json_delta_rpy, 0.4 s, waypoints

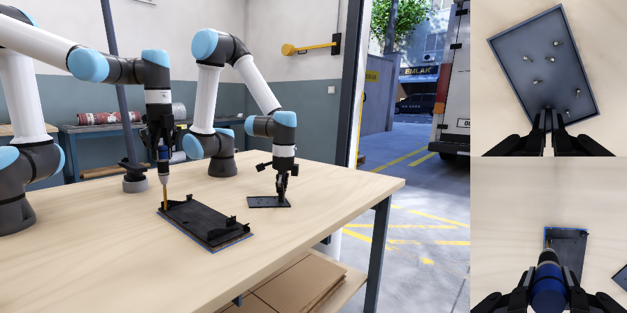R 314 -30 210, 0 1 -100, -4 100 1, 35. L 508 323 32, 0 0 -100, -47 88 0, 6. Camera 1067 -408 379, -72 66 -22, 67 74 0

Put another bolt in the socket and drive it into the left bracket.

{"right": {"position": {"x": 0.3, "y": 0.2, "z": -3.9}, "rotation": {"roll": 0.0, "pitch": 0.1, "yaw": 0.0}, "grip": 0.30}, "left": {"grip": 0.09}}
